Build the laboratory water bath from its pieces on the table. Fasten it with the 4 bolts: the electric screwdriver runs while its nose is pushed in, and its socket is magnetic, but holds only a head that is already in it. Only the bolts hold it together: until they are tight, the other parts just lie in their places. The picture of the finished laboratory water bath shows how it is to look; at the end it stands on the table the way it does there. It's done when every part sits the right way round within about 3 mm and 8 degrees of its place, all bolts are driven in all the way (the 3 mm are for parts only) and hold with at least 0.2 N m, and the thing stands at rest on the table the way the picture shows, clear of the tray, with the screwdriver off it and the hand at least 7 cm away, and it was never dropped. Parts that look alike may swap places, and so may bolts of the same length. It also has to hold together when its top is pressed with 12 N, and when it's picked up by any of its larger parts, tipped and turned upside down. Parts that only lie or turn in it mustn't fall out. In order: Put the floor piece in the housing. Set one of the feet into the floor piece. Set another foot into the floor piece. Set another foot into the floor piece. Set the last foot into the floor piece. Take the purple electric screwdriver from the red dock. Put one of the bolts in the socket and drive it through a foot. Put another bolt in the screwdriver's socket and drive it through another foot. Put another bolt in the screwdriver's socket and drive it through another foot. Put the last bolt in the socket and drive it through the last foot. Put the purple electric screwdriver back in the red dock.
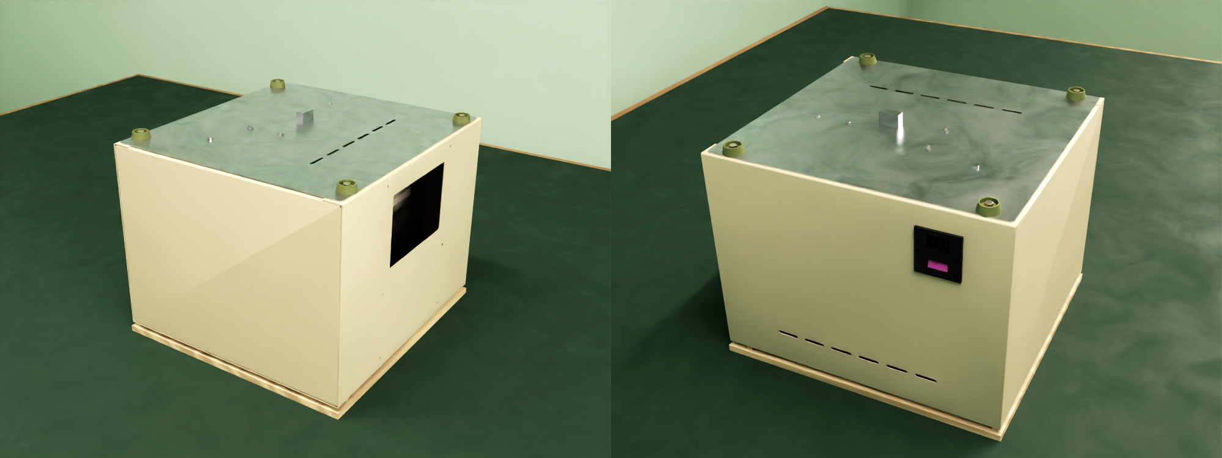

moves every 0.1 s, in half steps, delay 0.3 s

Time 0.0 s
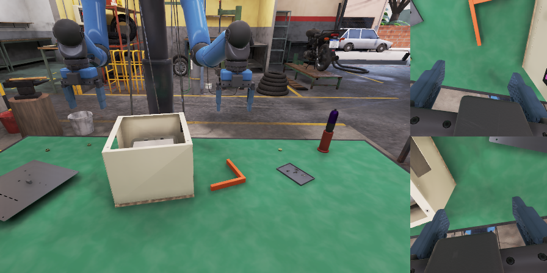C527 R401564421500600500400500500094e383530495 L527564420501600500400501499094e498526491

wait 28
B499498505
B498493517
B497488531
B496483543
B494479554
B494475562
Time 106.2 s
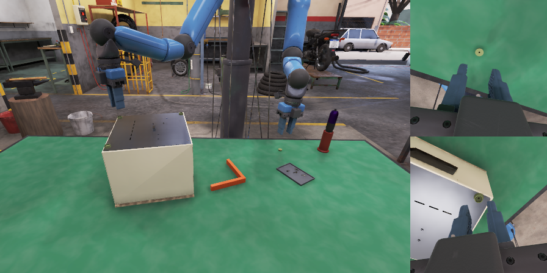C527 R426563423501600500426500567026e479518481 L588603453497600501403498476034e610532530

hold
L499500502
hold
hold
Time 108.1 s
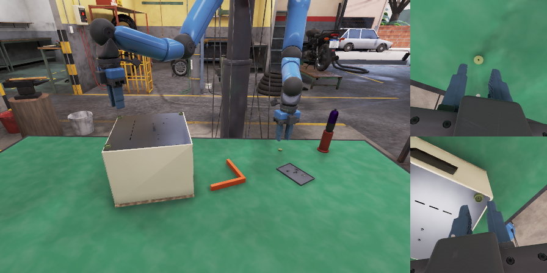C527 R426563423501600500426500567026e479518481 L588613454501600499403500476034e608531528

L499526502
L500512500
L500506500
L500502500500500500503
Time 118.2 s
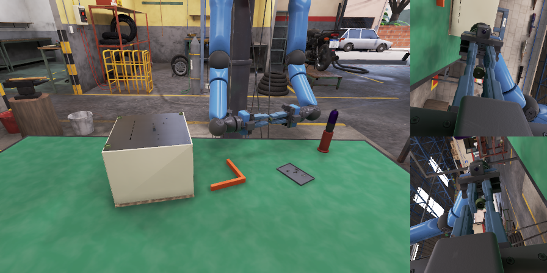C527 R570588460593500536500600500022e517535498 L574589462407500464500400500017e621536544

R515504505
R516504508
R514502507
R511500505
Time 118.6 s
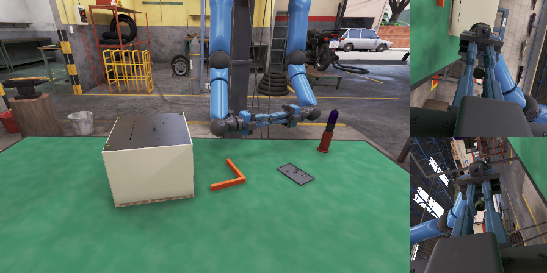C527 R571589461593500537500600500022e517535498 L574589462407500464500400500017e621536544

R507500504
hold
R502500501500500500496
hold
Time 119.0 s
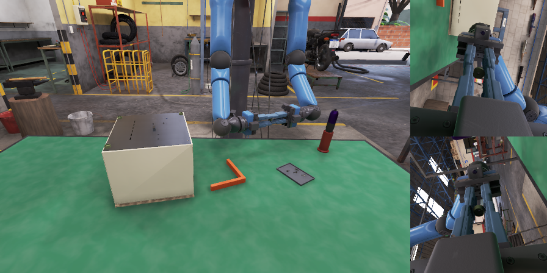C527 R574589462593500536500600500022e518535499 L574589462407500464500400500017e621536544

hold
R502500501500500500506
R501500503500500500506
R501500503500500500506
R502500501500500500506
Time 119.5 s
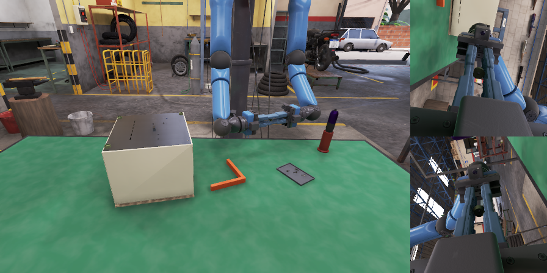C527 R574589462593500536500600500017e518535499 L574589462407500464500400500017e621536544

R502500501
hold
hold
hold
hold
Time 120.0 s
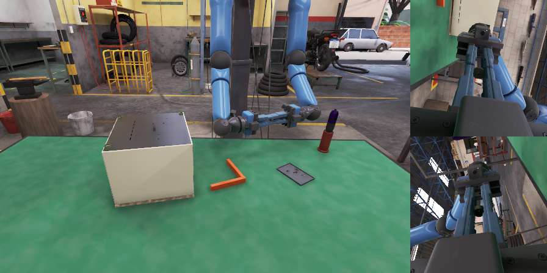C527 R574589462593499536500600500016e518535499 L574589463407500464499400500017e621536544

hold
L498498499498500499515
L498498499498500499511
L498500499500500500500
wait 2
L500498500
L504498502
L509500505
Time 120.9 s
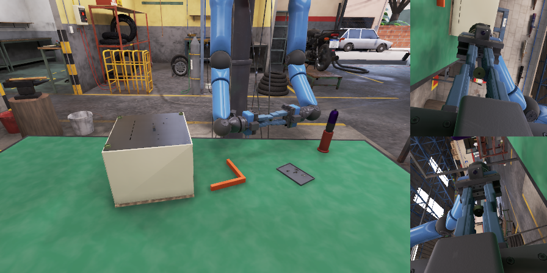C527 R574589462593500536500600500016e518535499 L574589463407501464499400500027e621536544

L512500506
L512500504
L510500503
L505500503
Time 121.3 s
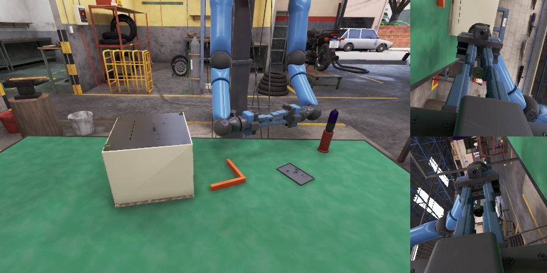C527 R575589462593500536500600500016e518535499 L575589463407501464499400500028e621536544

hold
hold
hold
hold
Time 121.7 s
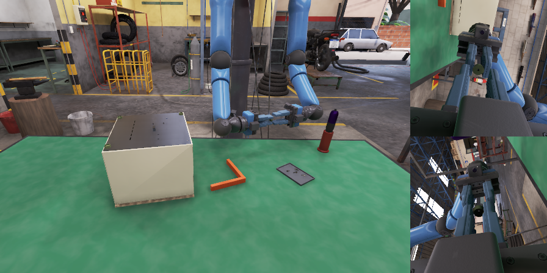C527 R575589462593500536500600500016e518535499 L577589464407501464499400500028e621537544

L502500501
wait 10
R496500498
R490498493499498502500
R479496485498496508500
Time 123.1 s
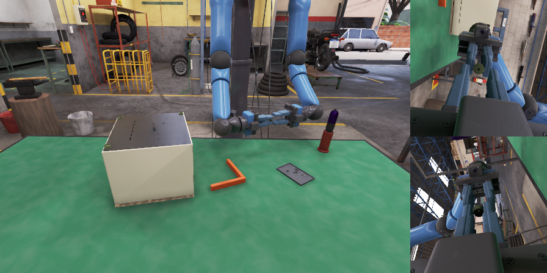C527 R575589462593500536500600500016e518535499 L577589464407501464499400500028e621537544

R462490469497496514500 L502498501
R448486456495494522500
R443482444494494530500 L504500502
R441478439492496534500 L504500502
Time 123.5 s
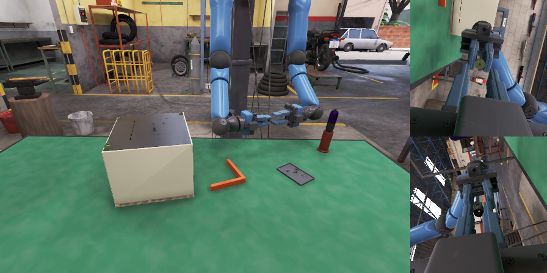C527 R570588458592505538494600499016e517535498 L578589464407501464499400500028e621537545

R441478434490502537500 L504498502
R441478434489506539500 L503498504
R438478432486510540500 L503498504
R433478432486512540500 L504498502
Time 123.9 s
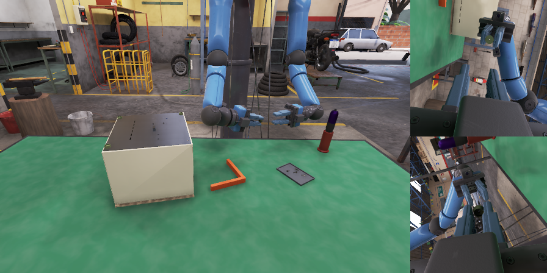C527 R558585447588527540473596494016e515534496 L578589464407501464499400500028e622537545

R433478430487512538500 L506500501
R433476430487510538500
R433478434489510539500 L504500500
R433476437490512537500 L504500500
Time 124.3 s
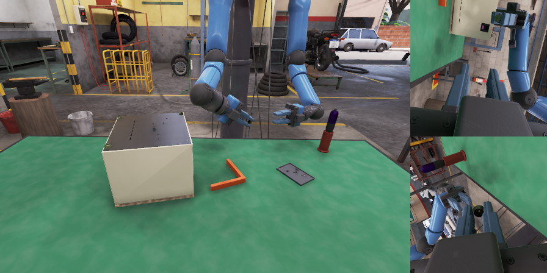C527 R544580432577556529444582489016e513533493 L579589465407501464499400500028e622537545

R433474437493512537500 L504498502
R433474434494510538500 L503498504
R430474435499510538500 L504500505
R430474435502512537500 L505500503
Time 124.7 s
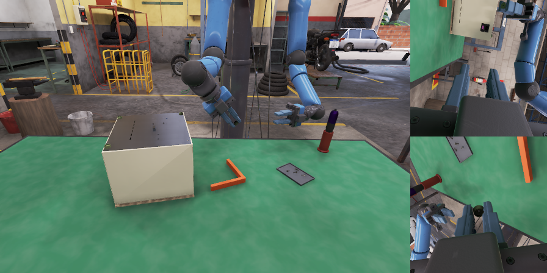C527 R526574415557581517420559489016e509529484 L580589465407501464499400500028e622537545

R432474436502514537500 L504500500
R433474434500516536500 L504500500
R432472436495520536500
R433470437491522536500 L504498502
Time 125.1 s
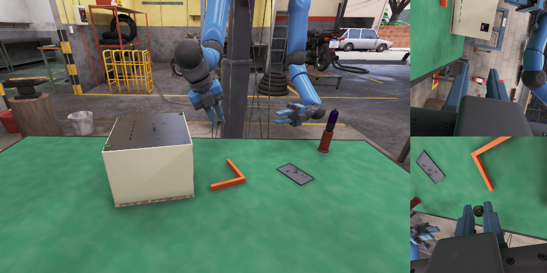C527 R511568401533593513406534498016e507521471 L581589465407501464499400500028e622537546

R438472441490522533500
R449476450489518526500 L501500503
R468484466491512518500
R483492480495508511500
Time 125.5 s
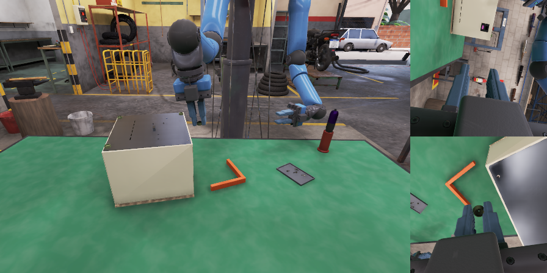C527 R497563388512599506401512511016e506515464 L582589465407501464499400500028e622537546

R494496490
R499500497499500502500
hold
R501500503
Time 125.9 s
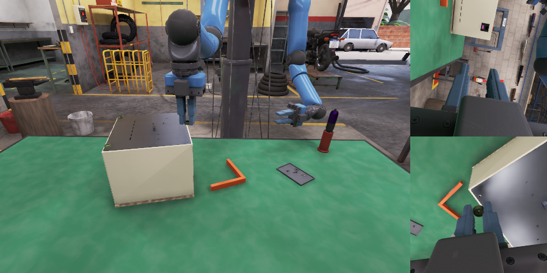C527 R491559381501600500402501519016e505511459 L582589465407501464499400500028e622537546

hold
hold
hold
hold
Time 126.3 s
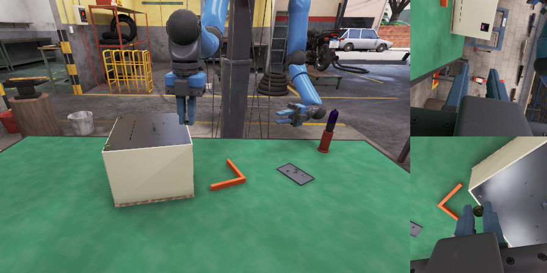C527 R491560381500600500402500519016e506511459 L582589466407501464499400500028e622537546

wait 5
R500500500
R499508502
R501518503
R502530505
R502540505
R500540504
R499536502
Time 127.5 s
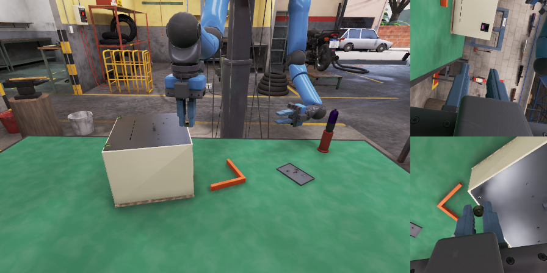C527 R491563382500600500402500519016e506512460 L582589465407501464499400500028e622537546

R500528500
R500518500
R500508500
R500504500
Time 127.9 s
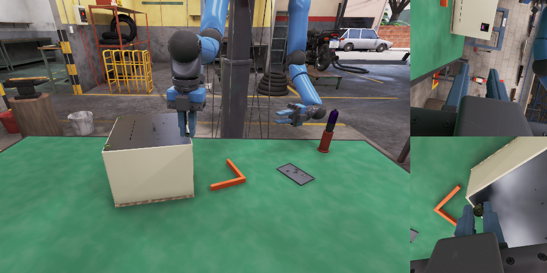C527 R491570382500600500402500519016e506513461 L582589465407501464499400500028e622537546

hold
hold
hold
hold
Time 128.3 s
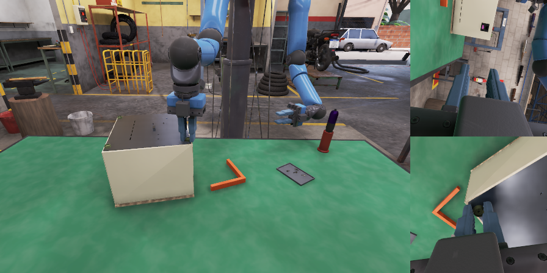C527 R491573382500600500402500519016e506513461 L582589465407501464499400500028e622537546

hold
R499498502
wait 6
R499498502500500500515
R499498502500500500510
hold
R502500501
hold
hold
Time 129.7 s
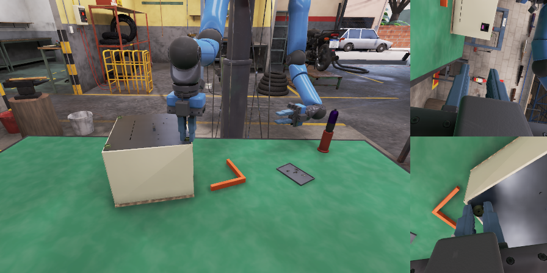C527 R491573383500600500402500519027e506513461 L582589465407501464499400500028e622537546

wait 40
R500496500
R499488502
R503480504500500500526
R513472509
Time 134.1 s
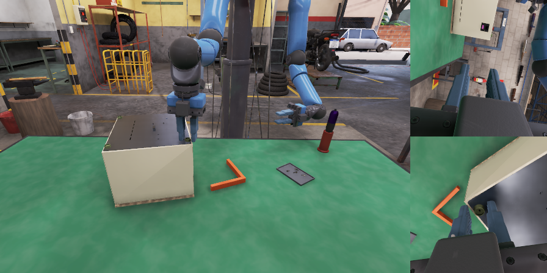C527 R491573383500600500402500519026e506513461 L582589465407501464499400500028e622537546

R529468517500498500500
R549476527500496500500
R567488536500494500500
R578494542500492500500
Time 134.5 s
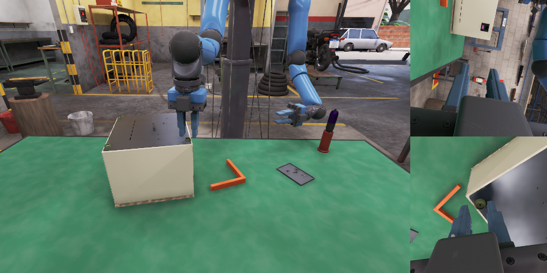C527 R493568384500600500402500519032e507515463 L582589465407501464499400500028e622537546

R583496544500492500500
R585498545503492499500
R585498545503492499500
R583498544500492500500
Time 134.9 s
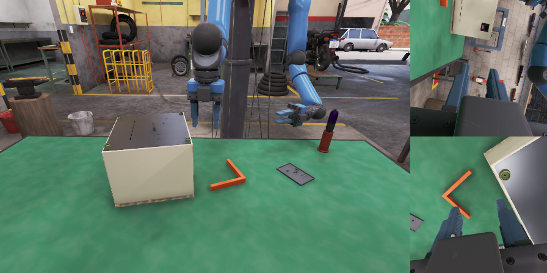C527 R506565391500600500401500514052e513521470 L582589465407501464499400500028e622537546

R584498543500492500500
R586498544501490498500
R586500544499490497500
R584502547496490498500
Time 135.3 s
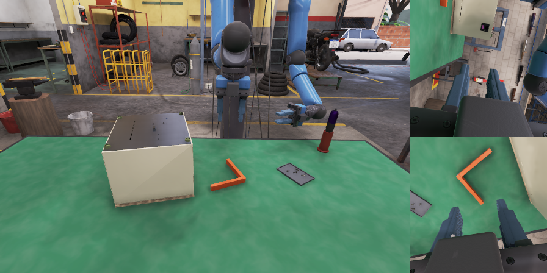C527 R525565401500600500400500508052e520527478 L582589465407501464499400500028e622537546

R584500547496488498500
R585502545498486499500
R587504544499486497500
R587502544499486497500
